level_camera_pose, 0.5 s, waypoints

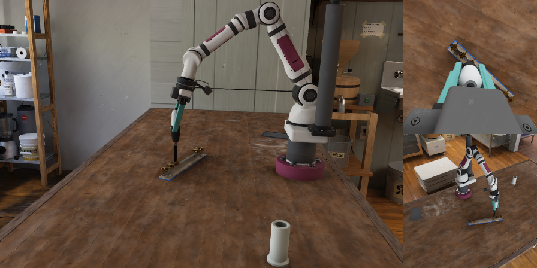R -85 304 1251, -25 97 -5, -22 -1 98, 30. Camera 470, 1 25 97, 100 -2 0
R479576563475597495478499598030

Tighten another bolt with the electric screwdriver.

R479577563476597494478500598020
